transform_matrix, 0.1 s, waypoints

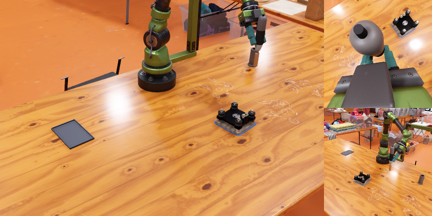R 305 269 241, 62 -18 -77, -28 -96 -1, 33. Camera 1199 -852 815, -68 50 -54, 59 81 1
matrix: 0.733 -0.281 0.620 0.305 -0.220 -0.960 -0.175 0.269 0.644 -0.008 -0.765 0.241; gripper: 0.033

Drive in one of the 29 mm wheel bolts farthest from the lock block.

matrix: 0.707 -0.367 0.604 0.321 -0.280 -0.930 -0.238 0.243 0.649 -0.001 -0.761 0.233; gripper: 0.000
